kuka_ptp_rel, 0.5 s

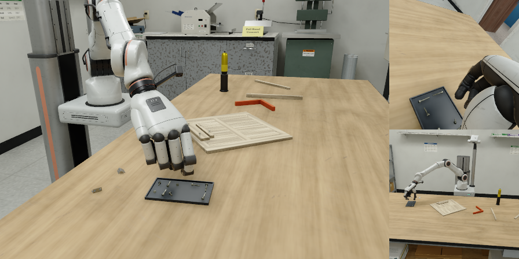R joints 51 45 68 11 33 -24, 620 -593 816, 14 6 -99, 68 -73 5, 39, tips 22 21 174, 24 100 158, 9 62 106, -14 57 94, -30 56 85. Torso joints 380. Base. Camera 856 -1237 1167, -28 90 -34, 96 29 -1

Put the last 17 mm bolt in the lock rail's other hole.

PTP_REL {A1 -2.45, A2 -4.45, A3 9.35, A4 -20.53, A5 -8.03, A6 40.93}
GRIP(12.3)
SET_thumb({thumb_x 3.4, thumb_y 16.1, thumb_z -14.0})
SET_index({index_x 1.7, index_y -10.6, index_z 0.6})
